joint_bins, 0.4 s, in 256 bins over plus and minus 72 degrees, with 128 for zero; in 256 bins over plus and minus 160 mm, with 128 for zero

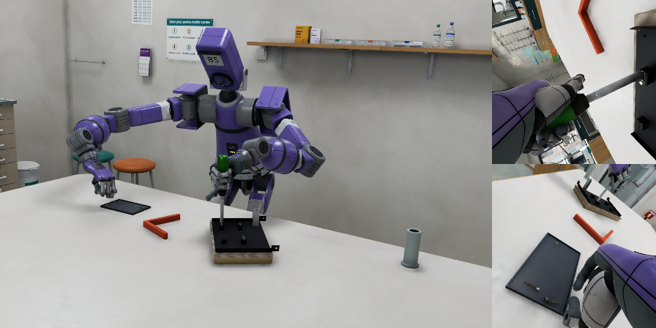R joints 112 46 -83 60 118 -69 -71, 615 -256 794, 0 0 -100, 24 97 0, 4, tips 17 33 106, 18 60 108, 6 43 74, -10 40 66. L joints 87 43 -43 90 42 -40 -63, 744 234 923, 88 34 -34, -32 94 11, 0, tips 66 -95 79, 21 -31 72, 5 -28 60, -10 -25 54. Torso joints 303. Base. Camera 2004 725 1324, -92 -31 -23, -33 94 4

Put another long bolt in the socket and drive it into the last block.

128 128 128 128 128 128 128 10 128 128 128 128 128 128 128 128 128 128 128 128 128 128 128 127 128 129 128 0 128 128 128 128 128 128 128 128 128 128 128 128 128 128 128 128
